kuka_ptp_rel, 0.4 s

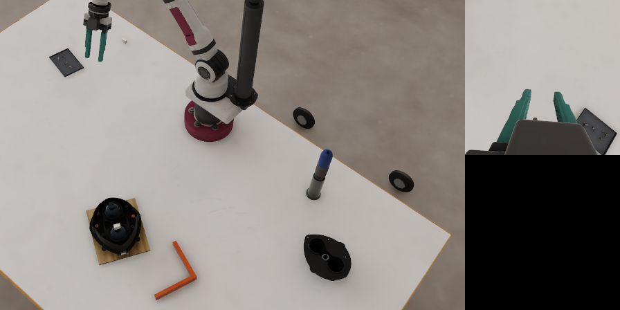R joints 86 32 95 9 78 -146, 146 -380 173, 46 18 -87, 37 -93 0, 36. Camera 989 764 1655, -47 -31 -83, -63 78 6

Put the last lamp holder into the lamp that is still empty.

PTP_REL {A1 9.68, A2 6.21, A3 -8.81, A4 -5.22, A5 3.35, A6 -2.28}
